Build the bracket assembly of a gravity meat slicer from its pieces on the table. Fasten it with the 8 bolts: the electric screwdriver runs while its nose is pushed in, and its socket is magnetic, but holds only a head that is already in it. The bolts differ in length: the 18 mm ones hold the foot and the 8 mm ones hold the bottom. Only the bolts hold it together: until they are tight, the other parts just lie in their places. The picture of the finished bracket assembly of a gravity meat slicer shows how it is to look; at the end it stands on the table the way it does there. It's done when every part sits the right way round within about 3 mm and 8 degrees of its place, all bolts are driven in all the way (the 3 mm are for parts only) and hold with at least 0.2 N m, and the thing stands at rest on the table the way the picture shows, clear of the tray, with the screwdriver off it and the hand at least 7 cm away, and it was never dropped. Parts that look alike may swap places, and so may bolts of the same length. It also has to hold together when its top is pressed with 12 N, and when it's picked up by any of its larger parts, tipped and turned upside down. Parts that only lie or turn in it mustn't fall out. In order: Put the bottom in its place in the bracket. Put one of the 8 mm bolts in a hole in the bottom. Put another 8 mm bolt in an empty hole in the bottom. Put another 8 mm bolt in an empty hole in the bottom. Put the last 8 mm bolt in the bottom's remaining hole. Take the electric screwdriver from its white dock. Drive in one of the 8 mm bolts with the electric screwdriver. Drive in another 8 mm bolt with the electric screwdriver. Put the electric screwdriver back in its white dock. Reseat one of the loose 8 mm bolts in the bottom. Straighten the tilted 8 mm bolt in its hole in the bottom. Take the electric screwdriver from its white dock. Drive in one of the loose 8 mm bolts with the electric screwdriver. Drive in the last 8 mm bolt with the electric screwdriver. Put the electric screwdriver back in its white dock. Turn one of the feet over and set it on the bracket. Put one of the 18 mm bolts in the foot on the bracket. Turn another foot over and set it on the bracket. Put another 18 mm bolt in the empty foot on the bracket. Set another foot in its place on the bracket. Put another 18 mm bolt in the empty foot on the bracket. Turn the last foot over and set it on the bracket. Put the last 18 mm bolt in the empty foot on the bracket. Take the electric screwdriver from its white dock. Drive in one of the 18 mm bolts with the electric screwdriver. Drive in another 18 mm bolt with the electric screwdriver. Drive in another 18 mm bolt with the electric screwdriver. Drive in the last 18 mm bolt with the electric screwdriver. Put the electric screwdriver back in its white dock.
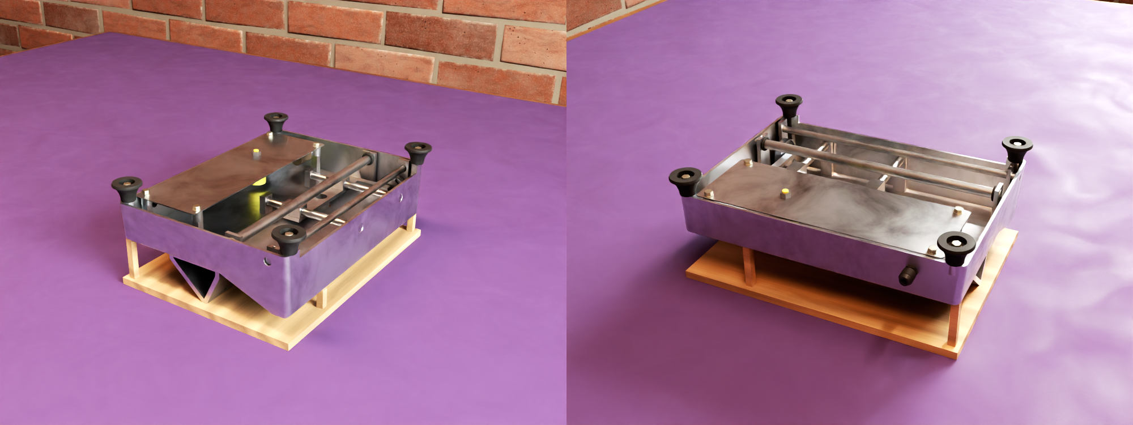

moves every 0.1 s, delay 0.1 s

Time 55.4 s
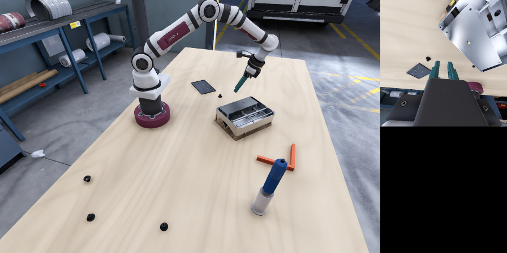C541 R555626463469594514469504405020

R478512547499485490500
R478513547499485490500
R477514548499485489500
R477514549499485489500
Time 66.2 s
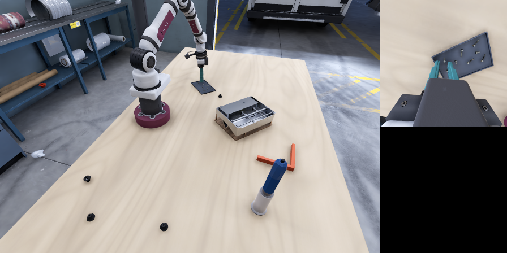C541 R520647523508600500491501400020

R500502498500492500500
R500503499500494500500
R500503500
R500503500
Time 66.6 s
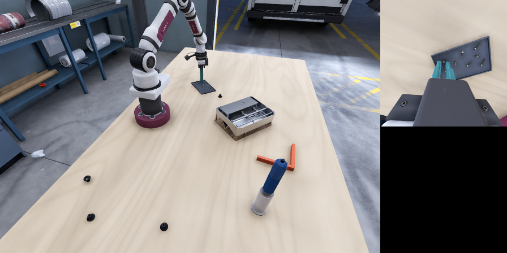C541 R519648522508600501503501400010

hold
hold
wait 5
R500501500
hold
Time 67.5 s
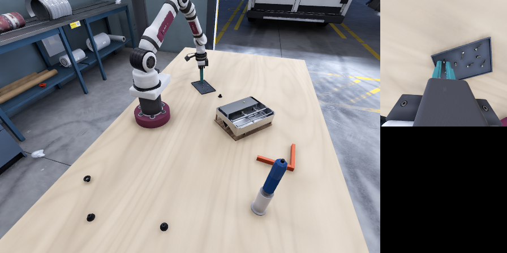C541 R519649522508600501503501400010

R500501500
hold
R500501500
hold
R500501500
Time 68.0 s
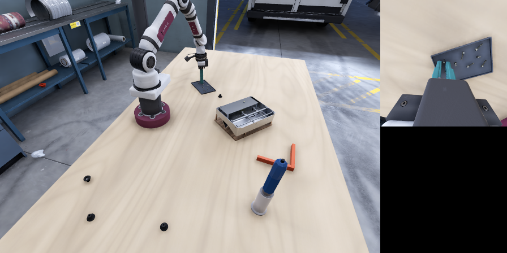C541 R519650522508600501503501400010

hold
R500501500
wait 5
R500501500500500500497
hold
hold
hold
R500501500500500500497
hold
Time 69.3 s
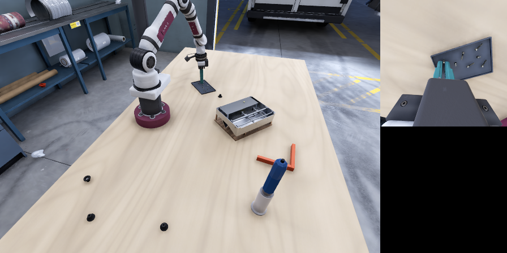C541 R519650522508600501503501400006

hold
R500499500500500499504
R500496500
R500493500500500500500
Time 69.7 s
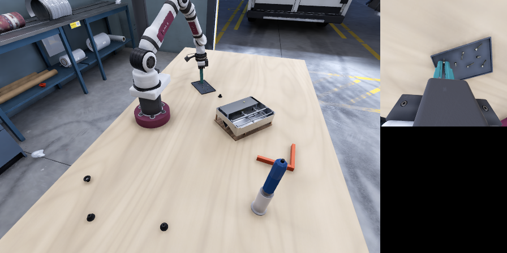C541 R519649522509600501503501400006

R500491500
R500491500
R500491500
R500494500
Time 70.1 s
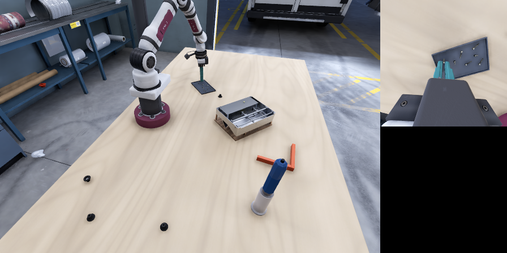C541 R519645522508600501503501400006

R500497500
hold
hold
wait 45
R500496500
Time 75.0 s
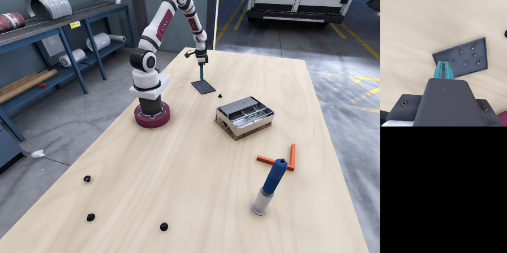C541 R519644522508600501503501400006

R500486498499499500500
R502480494497496501500
R506484487494492503500
R511490480490488505500
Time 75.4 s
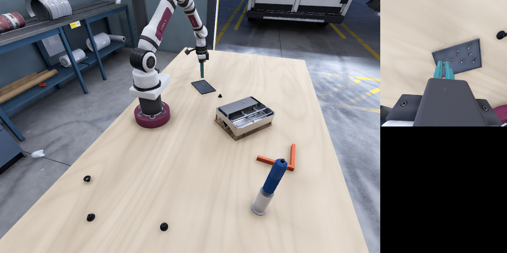C541 R520639520507600499507499400006

R515494476488486506500
R518495474487485505500
R518495473487485505500
R517495472487485505500
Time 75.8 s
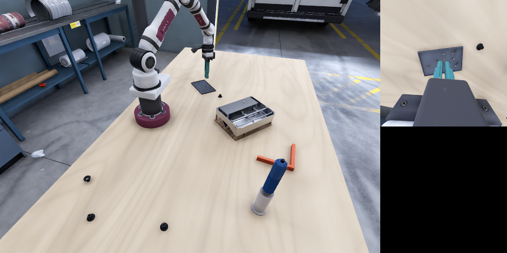C541 R527636509501598482530482406006

R517495473488485505500
R517496474487484505500
R517496474487484505500
R517496474487484505500
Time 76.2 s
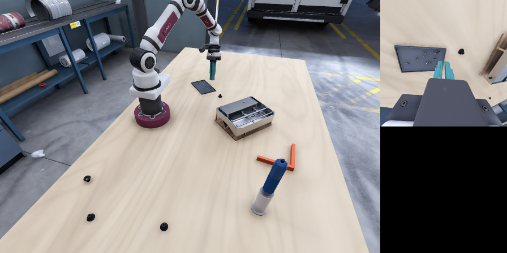C541 R533634499499594467549472417006

R518495474487485505500
R518494474487485505500
R518493474487484505500
R519493474487484505500
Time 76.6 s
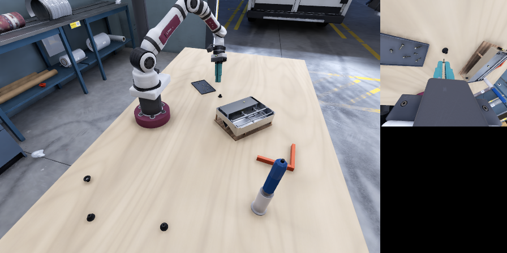C541 R540632488500587451568464436006

R520493475487484505500
R520493476487484505500
R520493476487484505500
R519494476488485505500
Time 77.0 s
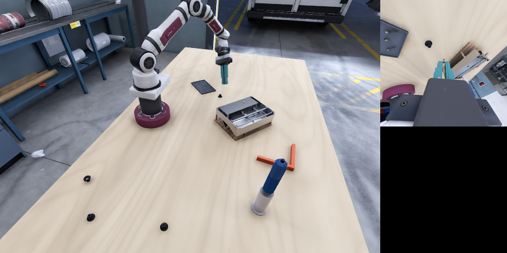C541 R549628478506578437583461460006

R519495476488485505500
R519494477487484505500
R520493478487484505500
R521493478487484505500
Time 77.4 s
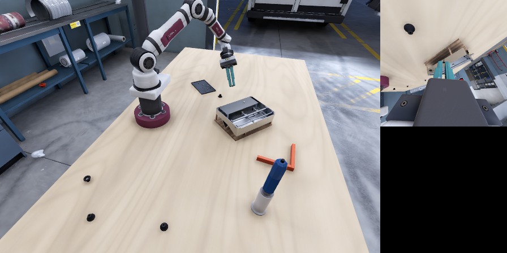C541 R556626468515566427592463486006

R521494477488484505500
R521494476488484505500
R520493477488484505500
R519493477487484505500
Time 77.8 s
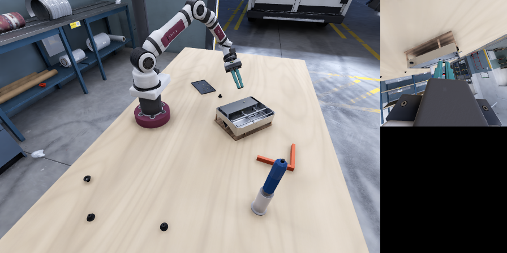C541 R565623458527555421595470512006

R519493477487484505500
R520493477488484505500
R520494478488484506500
R519495479488484506500
